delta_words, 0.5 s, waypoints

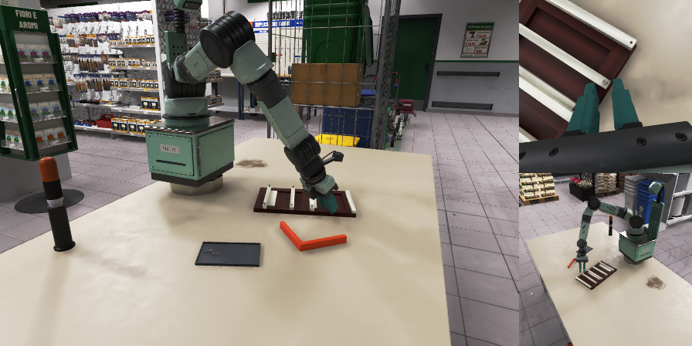R 210 415 928, 44 85 30, 57 0 -82, 21. Camera 450, 0 32 95, 100 0 0

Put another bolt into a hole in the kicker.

R left 64 up 48 near 44 tipaway 1 cw 1 tipright 2 open 3
